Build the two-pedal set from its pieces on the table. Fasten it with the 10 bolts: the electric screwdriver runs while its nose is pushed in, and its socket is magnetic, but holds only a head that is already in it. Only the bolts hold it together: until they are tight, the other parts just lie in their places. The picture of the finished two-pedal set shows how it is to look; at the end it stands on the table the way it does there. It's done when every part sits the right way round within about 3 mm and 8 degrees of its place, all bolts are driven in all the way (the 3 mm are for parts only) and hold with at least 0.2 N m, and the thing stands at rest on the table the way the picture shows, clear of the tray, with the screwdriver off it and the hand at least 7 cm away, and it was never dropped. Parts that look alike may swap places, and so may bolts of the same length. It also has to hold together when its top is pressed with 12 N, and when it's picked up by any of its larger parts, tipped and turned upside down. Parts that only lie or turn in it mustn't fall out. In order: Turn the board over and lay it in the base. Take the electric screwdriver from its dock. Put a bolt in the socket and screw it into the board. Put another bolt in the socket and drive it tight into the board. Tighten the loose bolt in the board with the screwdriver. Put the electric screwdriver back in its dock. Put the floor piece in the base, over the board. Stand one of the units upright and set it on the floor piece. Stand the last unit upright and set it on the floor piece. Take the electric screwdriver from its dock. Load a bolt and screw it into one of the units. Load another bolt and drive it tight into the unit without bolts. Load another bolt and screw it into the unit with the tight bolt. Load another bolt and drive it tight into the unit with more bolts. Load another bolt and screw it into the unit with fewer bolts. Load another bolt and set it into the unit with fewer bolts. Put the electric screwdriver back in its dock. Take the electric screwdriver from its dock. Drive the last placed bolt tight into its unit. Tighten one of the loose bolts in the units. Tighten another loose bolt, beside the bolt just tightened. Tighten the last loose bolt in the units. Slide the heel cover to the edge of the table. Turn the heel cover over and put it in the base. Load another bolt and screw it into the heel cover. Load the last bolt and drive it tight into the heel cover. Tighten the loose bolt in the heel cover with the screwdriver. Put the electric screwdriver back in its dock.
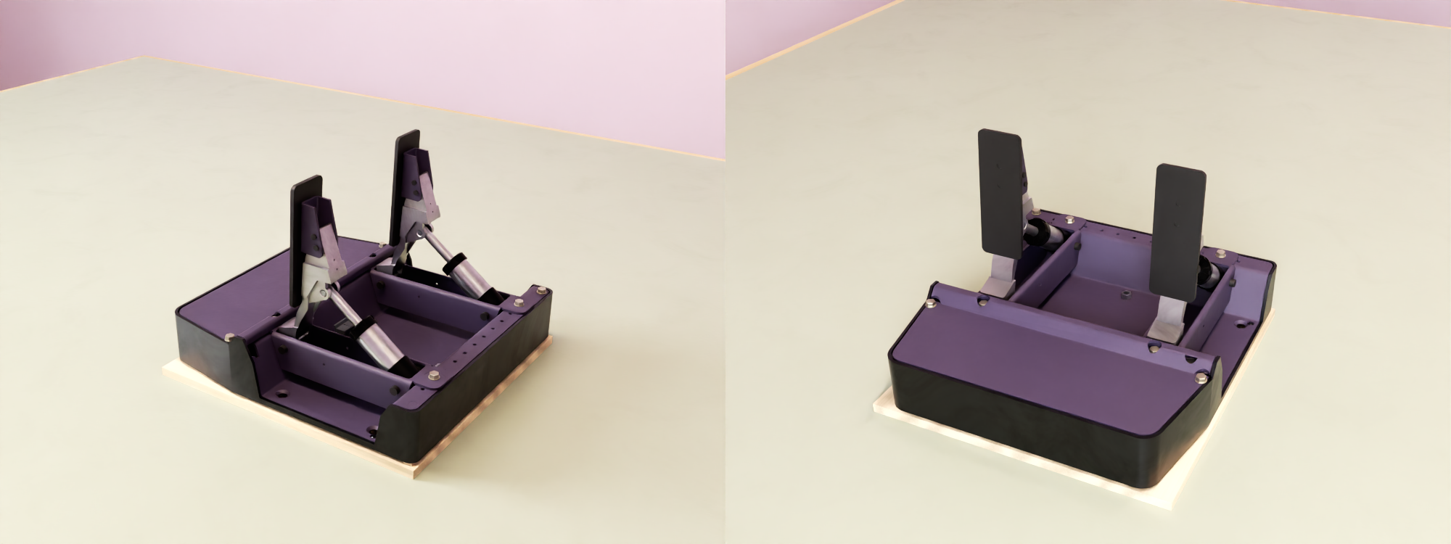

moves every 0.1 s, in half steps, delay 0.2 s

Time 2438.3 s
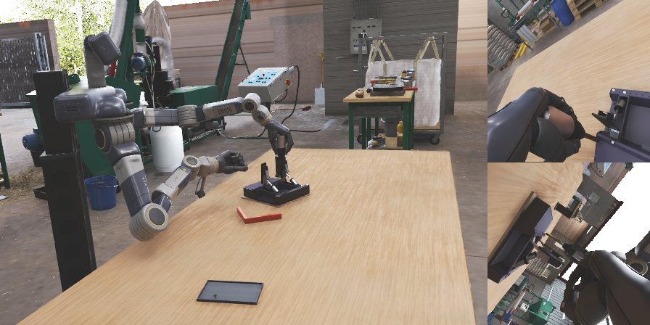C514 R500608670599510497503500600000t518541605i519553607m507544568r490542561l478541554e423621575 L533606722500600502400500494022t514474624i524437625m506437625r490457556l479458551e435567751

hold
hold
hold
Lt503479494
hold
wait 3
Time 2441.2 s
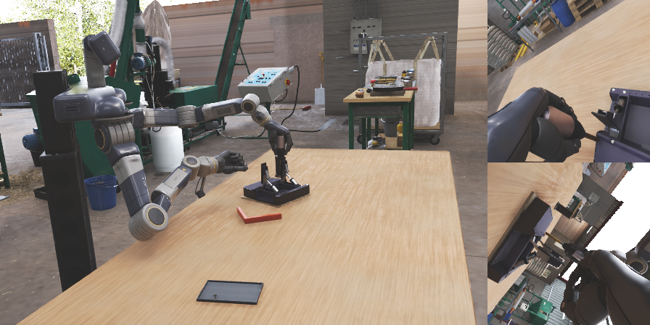C514 R500608670599510497503500600000t518541605i519553607m507544568r490542561l478541554e423621575 L533606723501600502400501494022t514474624i524437626m506437625r490457556l479458551e435568752

hold
hold
L498502499
hold
hold
Lm500510496
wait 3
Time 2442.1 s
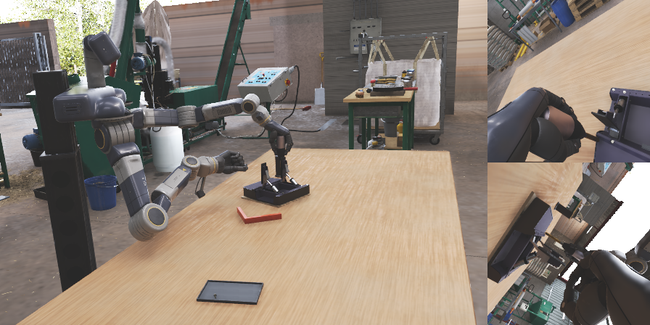C514 R500608670599510497503500600000t518541605i519553607m507544568r490542561l478541554e423621575 L533606722501600502400501494022t514474624i524437626m506437625r490457556l479458551e435568751

hold
hold
Lt504479494
hold
hold
Lt503479494
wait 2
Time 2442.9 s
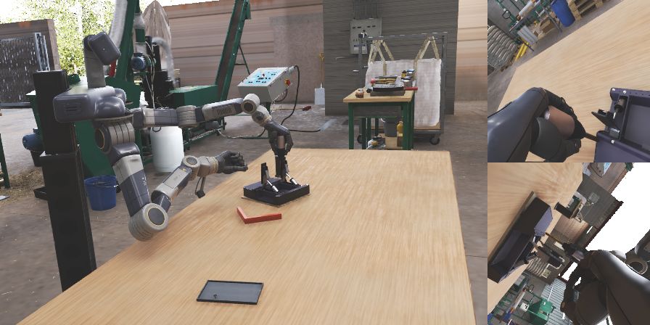C514 R500608670599510497503500600000t518541605i519553607m507544568r490542561l478541554e423621575 L533606723501600502400501494022t515474624i524437626m507437625r490457556l479458551e435568751

hold
L496502499
hold
L496502501
hold
L496502501
hold
L496502501
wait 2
L498502499
L501502498
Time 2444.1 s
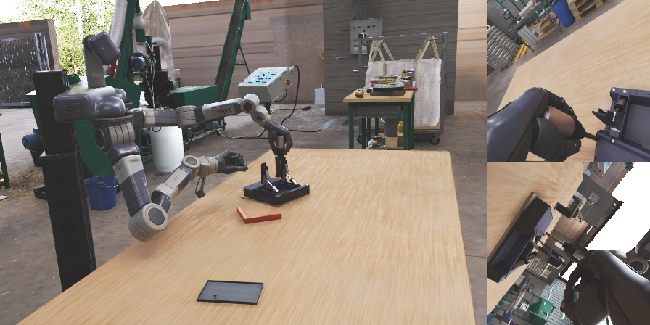C514 R500608670599510497503500600000t518541605i519553607m507544568r490542561l478541554e423621575 L533606723501600502400501494022t515474624i524437626m507437625r490457556l479458551e435568752

hold
hold
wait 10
Lm500509496
Lt502479494
Li497511496
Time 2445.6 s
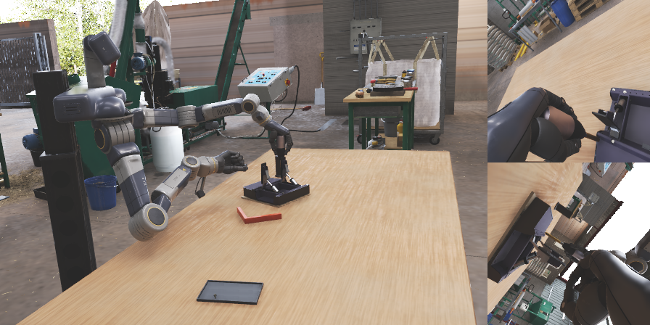C514 R500608670599510497503500600000t518541605i519553607m507544568r490542561l478541554e423621575 L533606723501600502400501494022t515474624i524437626m507437625r490457556l479458551e435568751

hold
hold
hold
Li499511496
hold
